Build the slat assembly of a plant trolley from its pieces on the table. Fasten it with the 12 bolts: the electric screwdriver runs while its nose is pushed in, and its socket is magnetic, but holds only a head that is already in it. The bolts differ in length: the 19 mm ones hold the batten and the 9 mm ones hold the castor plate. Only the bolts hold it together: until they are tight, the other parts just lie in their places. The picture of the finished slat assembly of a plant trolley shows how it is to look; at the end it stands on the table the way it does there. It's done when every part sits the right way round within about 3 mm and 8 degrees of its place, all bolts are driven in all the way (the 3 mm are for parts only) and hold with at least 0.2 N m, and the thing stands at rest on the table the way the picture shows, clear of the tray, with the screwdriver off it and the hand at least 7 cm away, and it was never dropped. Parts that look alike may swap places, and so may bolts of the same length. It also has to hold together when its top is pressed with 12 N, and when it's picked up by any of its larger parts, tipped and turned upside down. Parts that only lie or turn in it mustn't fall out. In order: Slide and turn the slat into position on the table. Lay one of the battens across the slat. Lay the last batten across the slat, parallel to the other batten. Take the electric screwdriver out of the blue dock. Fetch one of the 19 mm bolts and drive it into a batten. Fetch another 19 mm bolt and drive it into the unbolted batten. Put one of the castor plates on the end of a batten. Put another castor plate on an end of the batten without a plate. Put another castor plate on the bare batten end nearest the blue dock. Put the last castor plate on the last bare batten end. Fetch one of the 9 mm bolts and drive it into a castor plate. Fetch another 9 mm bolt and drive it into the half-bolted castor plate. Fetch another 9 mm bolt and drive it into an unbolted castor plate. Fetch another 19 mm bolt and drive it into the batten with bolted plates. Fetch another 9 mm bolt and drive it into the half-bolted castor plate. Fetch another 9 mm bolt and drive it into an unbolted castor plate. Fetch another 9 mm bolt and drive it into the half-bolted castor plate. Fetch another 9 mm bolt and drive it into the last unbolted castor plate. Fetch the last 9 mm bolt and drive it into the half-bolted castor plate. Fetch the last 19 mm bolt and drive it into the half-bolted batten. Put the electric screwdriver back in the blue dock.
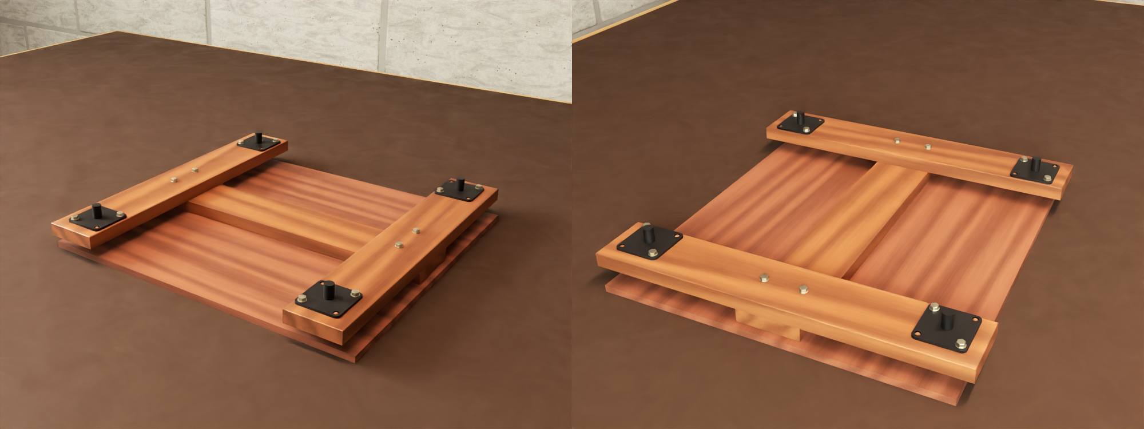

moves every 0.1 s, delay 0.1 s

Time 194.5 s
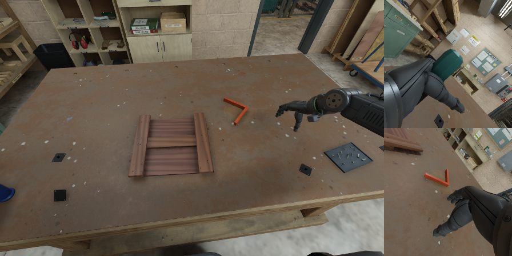C549 R593625365500600500456500590075t512495605i518583606m503583606r490584602l477581589e621564274 L350609318556498583583508445061t513511603i513411604m505463570r491466568l481467567e398611216

Li500509501m500501492r500500487l501499482
Li499508501m500500493l501499483
Li499507500r500500488l501499484
Li499506500
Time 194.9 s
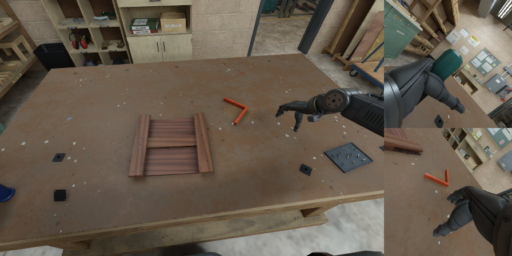C549 R594625365500600500456500590075t512495605i518583606m503583606r489584602l477581589e621564274 L350609318556498583583508444057t513511603i513420605m505463569r491467568l481468566e398611216

Li500506500
Li500506500
Li500506500
Li500506500
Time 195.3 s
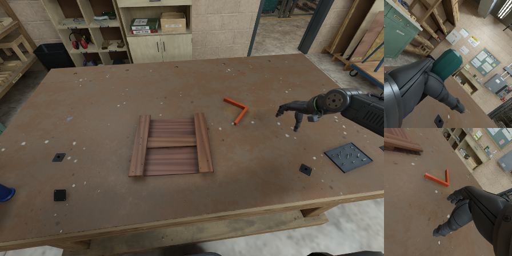C549 R594625365500600500456500590075t512495605i518583606m503583606r490584602l477581589e621564274 L350609318556498583583508444053t513511603i512427605m505463569r491467568l481468566e398611216

Li500506500
Li500505500
Li500505500
Li500505500
